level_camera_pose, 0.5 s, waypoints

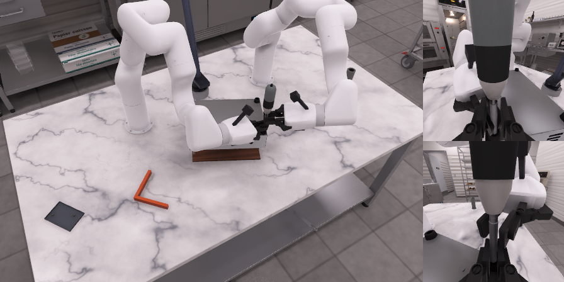R 179 852 825, 89 18 42, 42 1 -91, 10. L 210 814 829, -98 16 10, 10 0 99, 22. Camera 1049, 0 75 66, 100 0 0
R545713456589518542542501409010 L552704457402516510510500599022

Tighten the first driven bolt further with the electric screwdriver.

R545713456589518542542501409000 L552704457402517510510500599000
